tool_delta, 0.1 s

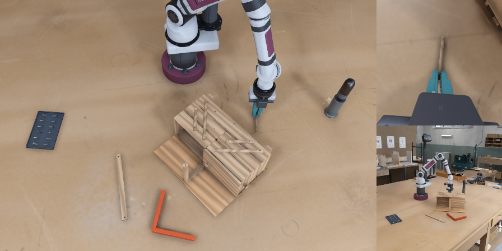R 230 1076 658, 0 100 0, -100 0 6, 5. Camera 1090, -1 87 49, 100 1 0

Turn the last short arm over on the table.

R500500500500500500535
